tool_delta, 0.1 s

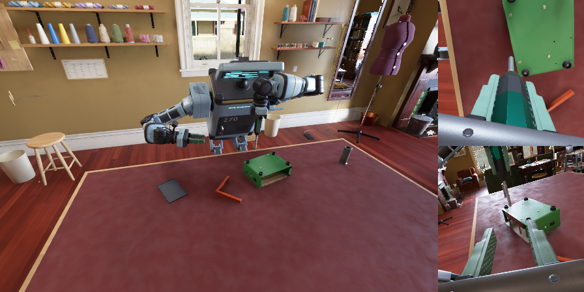R -85 479 881, 100 9 3, 3 0 -100, 40. L 195 429 903, -1 100 0, 4 0 -100, 31. Base. Camera 688, 0 51 86, 100 0 0

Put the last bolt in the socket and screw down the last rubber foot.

R504500492500500500500 L545494504501501536484 B500500500
